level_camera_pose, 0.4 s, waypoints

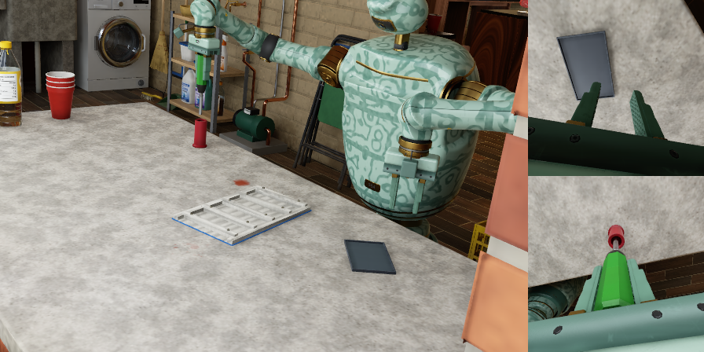R -158 420 2061, 1 100 1, -61 0 79, 31. L 356 522 1341, 0 100 -1, 94 0 -34, 40. Base. Camera 1415, 3 34 94, 100 -9 0
R461605765501600501439500579031 L589631585500600499594500466040 B500500500

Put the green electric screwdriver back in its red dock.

R462617766500600500439500579021
